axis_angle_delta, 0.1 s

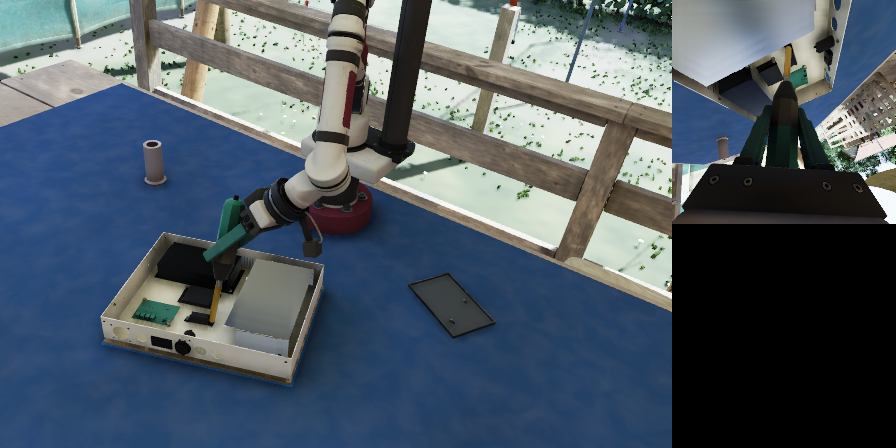R 385 16 134, 29 -60 -74, 93 0 36, 34. Camera 969 546 768, -71 -39 -58, -54 84 9

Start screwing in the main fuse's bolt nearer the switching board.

position: 1.0 0.2 0.2; rotation: -0.15 0.99 0.00 4.0; gripper: 0.0
